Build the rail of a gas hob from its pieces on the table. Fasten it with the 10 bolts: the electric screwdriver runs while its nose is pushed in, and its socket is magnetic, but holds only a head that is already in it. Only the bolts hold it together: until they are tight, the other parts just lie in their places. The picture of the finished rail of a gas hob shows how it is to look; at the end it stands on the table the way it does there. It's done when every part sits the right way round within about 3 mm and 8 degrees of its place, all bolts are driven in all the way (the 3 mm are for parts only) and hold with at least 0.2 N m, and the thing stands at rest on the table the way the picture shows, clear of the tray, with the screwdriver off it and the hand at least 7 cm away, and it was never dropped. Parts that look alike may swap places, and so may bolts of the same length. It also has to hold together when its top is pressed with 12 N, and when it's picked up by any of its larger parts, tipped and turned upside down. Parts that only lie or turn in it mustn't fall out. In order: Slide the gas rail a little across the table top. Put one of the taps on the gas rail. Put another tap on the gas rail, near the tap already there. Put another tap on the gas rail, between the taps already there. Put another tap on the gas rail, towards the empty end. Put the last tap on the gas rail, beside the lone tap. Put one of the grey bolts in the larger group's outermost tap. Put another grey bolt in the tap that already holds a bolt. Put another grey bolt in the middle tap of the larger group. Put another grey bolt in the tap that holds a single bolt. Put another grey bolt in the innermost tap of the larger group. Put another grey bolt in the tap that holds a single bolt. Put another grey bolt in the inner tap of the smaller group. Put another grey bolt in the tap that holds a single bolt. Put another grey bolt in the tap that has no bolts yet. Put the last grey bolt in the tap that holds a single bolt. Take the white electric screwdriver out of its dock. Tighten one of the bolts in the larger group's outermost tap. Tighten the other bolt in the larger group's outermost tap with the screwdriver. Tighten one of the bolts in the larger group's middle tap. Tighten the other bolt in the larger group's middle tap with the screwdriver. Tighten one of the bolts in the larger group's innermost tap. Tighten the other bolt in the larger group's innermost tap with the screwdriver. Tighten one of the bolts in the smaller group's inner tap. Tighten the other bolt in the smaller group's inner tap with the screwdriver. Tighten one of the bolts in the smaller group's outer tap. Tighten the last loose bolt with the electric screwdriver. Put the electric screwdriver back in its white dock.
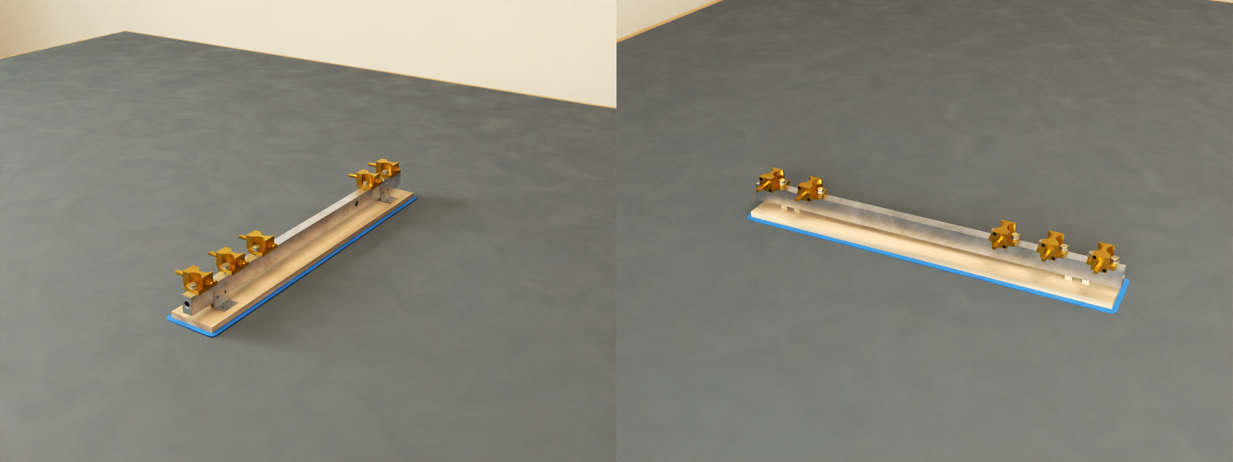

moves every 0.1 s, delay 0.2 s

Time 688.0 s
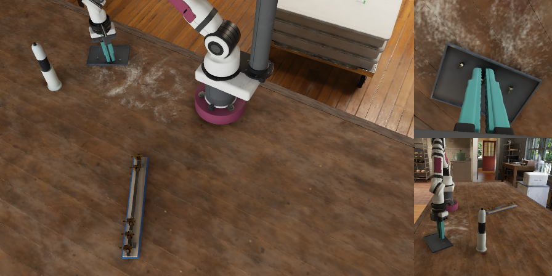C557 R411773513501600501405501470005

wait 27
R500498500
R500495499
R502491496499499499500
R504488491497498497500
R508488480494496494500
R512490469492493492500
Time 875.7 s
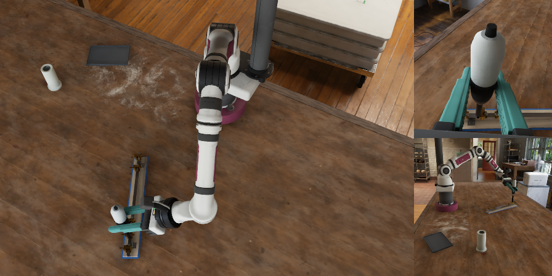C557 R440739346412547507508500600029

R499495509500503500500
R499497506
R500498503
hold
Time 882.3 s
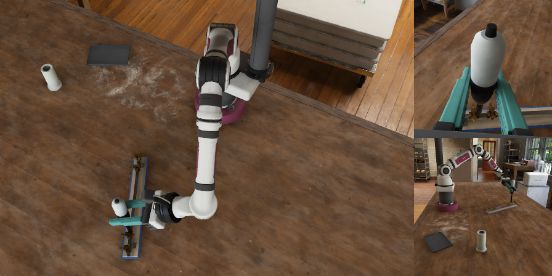C557 R440740350412547510511500599029

R500503500
R500503500
R501503500
hold
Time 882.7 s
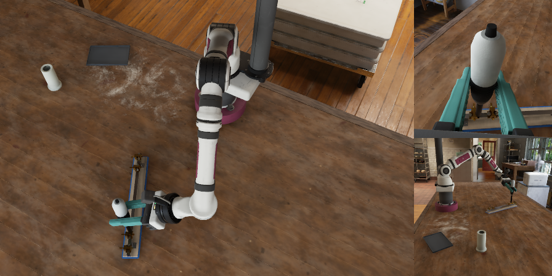C557 R440740350412547510511500599029

R500504500
hold
hold
R500503500
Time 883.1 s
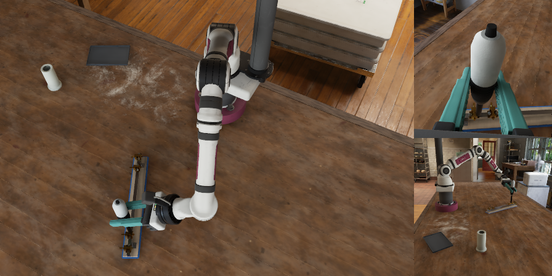C557 R440741350412547510511500599029

hold
R501503500
hold
hold
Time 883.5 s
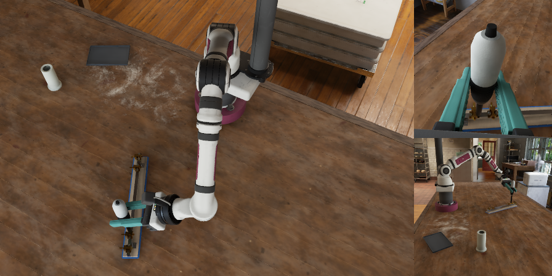C557 R440741350412546510511500599029

R500503500
hold
hold
hold
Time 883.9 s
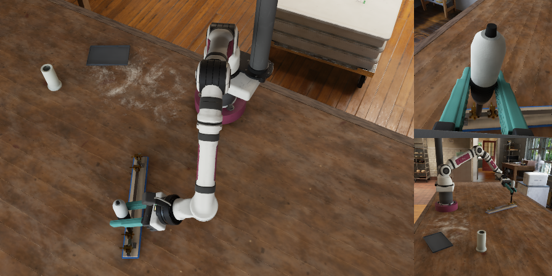C557 R440741350412546510511500599029

hold
hold
hold
hold
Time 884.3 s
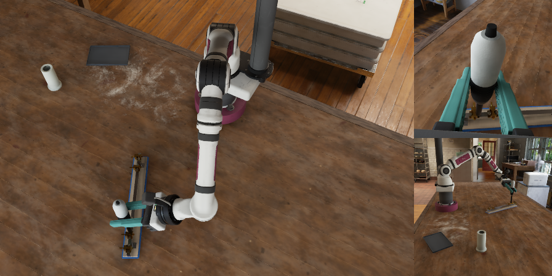C557 R440741350412546510511500599029

hold
R500503500
hold
R500503500
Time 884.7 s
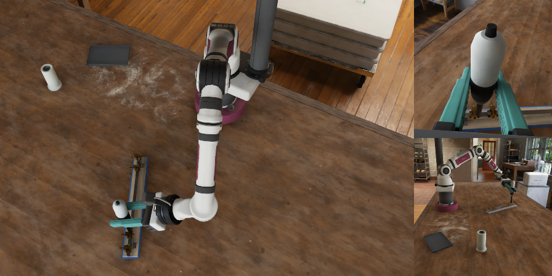C557 R440741350412547510511500599029

R501504501
hold
hold
R500503500
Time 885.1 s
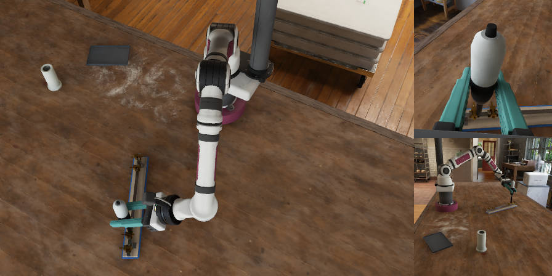C557 R440742350412546509511501599029

hold
hold
hold
hold
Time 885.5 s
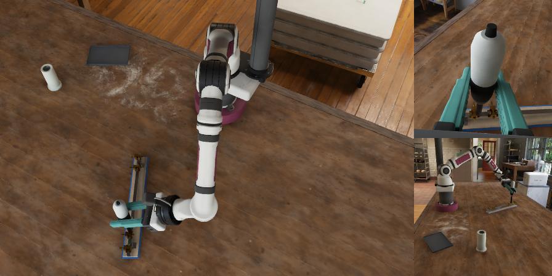C557 R440742350412546510511500599029

hold
hold
hold
R501502500
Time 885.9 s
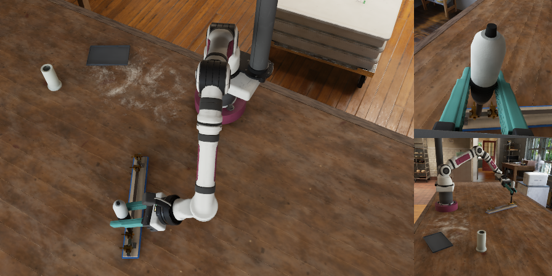C557 R440742350412547509510500599029

hold
hold
hold
hold
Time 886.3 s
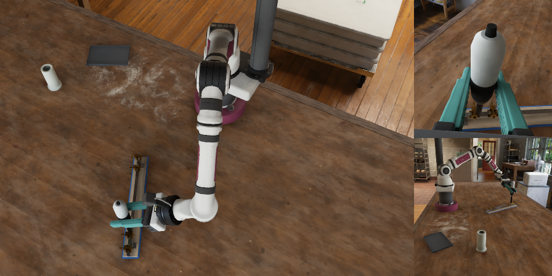C557 R440742350412546510511500599029

hold
hold
hold
hold
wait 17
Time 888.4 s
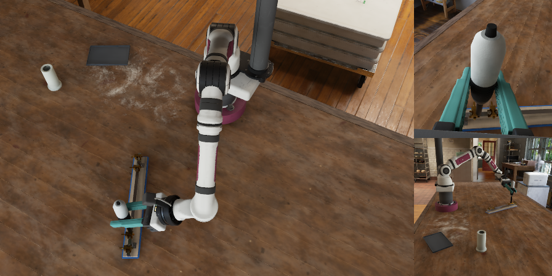C557 R440742350412546510511500599029

hold
hold
hold
hold
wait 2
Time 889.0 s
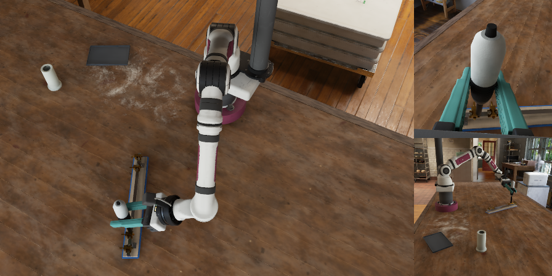C557 R440742350412546510511500599029

hold
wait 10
R500502500500499499500
R500501499500498499500
R500499499500497499500
